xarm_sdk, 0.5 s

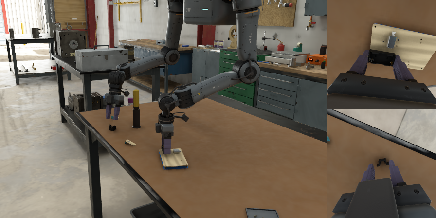R 430 -266 75, 22 13 -97, 53 -85 0, 40. L 328 138 35, 0 -1 -100, 36 93 -1, 63. Base. Camera 944 1218 594, -47 -84 -29, -87 49 1
right.set_servo_cartesian([429.9, -266.2, 75.2, 179.8, -14.9, 32.1])
right.set_gripper_position(362)
left.set_servo_cartesian([328.0, 138.3, 35.4, -179.7, 0.2, 158.8])
left.set_gripper_position(565)
base.move(0.0, 0.0, 0.0)

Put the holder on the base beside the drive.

left.set_servo_cartesian([328.6, 137.7, 29.8, -179.7, 0.2, 158.8])
left.set_gripper_position(484)
base.move(0.1, 0.2, 0.0)
